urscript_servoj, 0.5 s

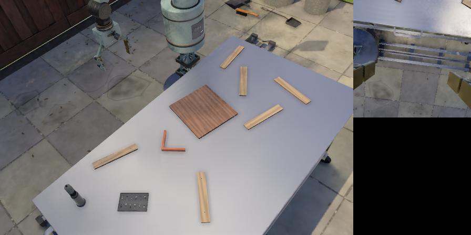R joints 85 33 119 0 28 -85, 90 -652 296, 0 0 -100, 0 -100 0, 176. Torso joints 243. Base. Camera 1343 -1290 1404, -49 39 -78, 72 69 -10
servoj([1.4779, 0.5820, 2.0722, -0.0001, 0.4874, -1.4779])
rq_move(0)
set_torso([0.243])
set_base([0.000, 0.000, 0.0000])

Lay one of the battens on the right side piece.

servoj([1.4774, 0.5819, 2.0723, -0.0005, 0.4873, -1.4771])
set_base([0.000, 0.000, 0.0271])
